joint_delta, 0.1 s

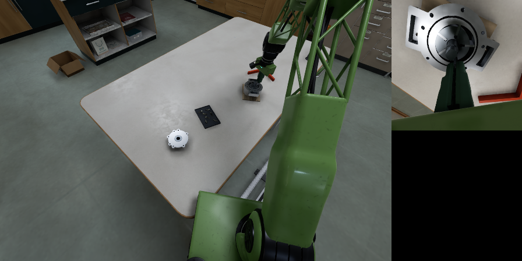R joints 2 44 100 0 36 -128, 880 -28 72, 1 0 -100, 81 59 1, 2. Torso joints 574. Base. Head 10 55. Camera 11 207 724, 57 10 -82, 17 -98 0

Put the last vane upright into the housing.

R499501502496498504498 B500500500
